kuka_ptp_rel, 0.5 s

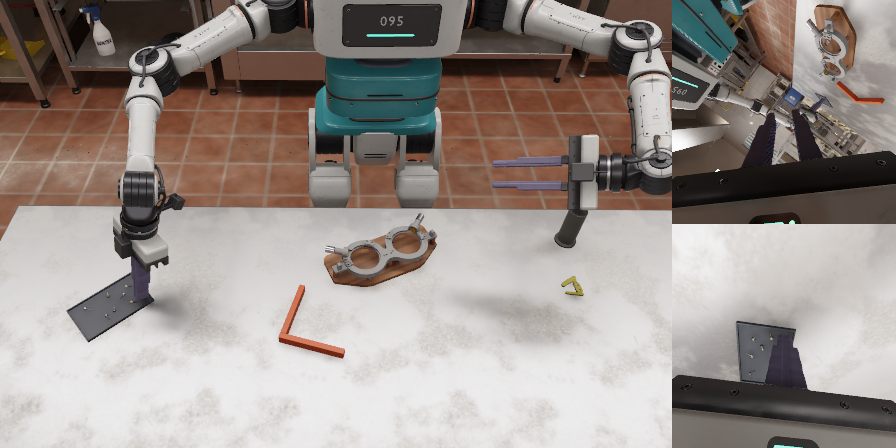R joints 72 57 -80 66 -110 73 -120, 566 -522 28, 17 -19 -97, 75 66 0, 0. L joints 96 50 -110 65 -6 91 124, 479 183 267, -29 -92 -27, 71 -1 -70, 26. Torso joints 316. Base. Camera 1245 -138 984, -67 2 -74, 2 100 0

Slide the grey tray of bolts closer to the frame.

R: PTP_REL {A1 -1.25, A2 -0.24, A3 -0.23, A4 -0.21, A5 0.71, A6 -0.93, A7 -1.41}
R: GRIP(1.0)
L: PTP_REL {A1 -0.01, A2 -0.04, A3 0.00, A4 -0.06, A5 0.01, A6 0.02, A7 0.01}
